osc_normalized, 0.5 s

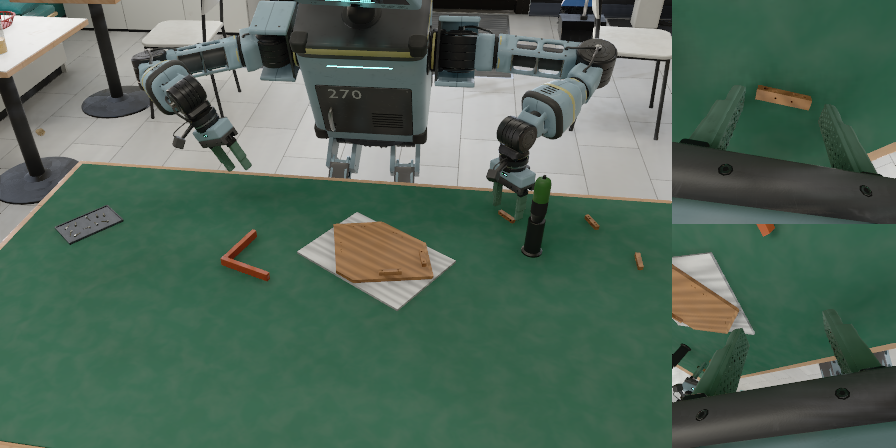R 437 -264 925, 0 48 -88, -51 -75 -42, 68. L 342 400 792, 1 1 -100, -75 -66 -2, 68. Base. Camera 1770 258 1752, -79 -17 -59, -18 98 -4

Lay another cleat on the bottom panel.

[0.000, 0.000, 0.000, 0.000, 0.000, 0.000, -0.24, 0.001, 0.001, -0.099, -0.022, 0.014, -0.001, -0.23, 0.000, 0.000, 0.000]
